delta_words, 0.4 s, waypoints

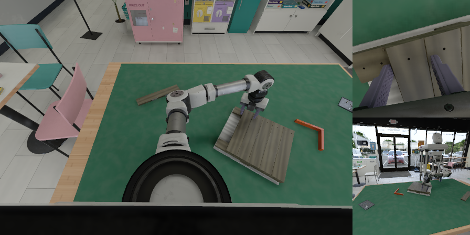R 392 617 412, 15 98 -9, 83 -18 -54, 56. Base. Camera 670, 0 85 53, 100 0 0

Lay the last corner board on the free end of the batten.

R left 7 up 27 away 4 tipaway 4 cw 1 tipleft 7 B500500500
